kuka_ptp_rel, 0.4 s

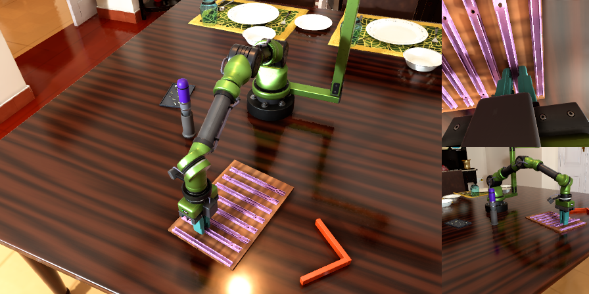R joints -3 61 -4 52 -19 79 -101, 582 12 29, 0 0 -100, 98 -20 0, 13. Camera 1064 321 819, -66 -33 -68, -41 91 -4

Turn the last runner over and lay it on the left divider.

PTP_REL {A1 -0.12, A2 0.71, A3 -0.01, A4 -0.81, A5 -0.16, A6 0.37, A7 -0.08}
GRIP(8.7)
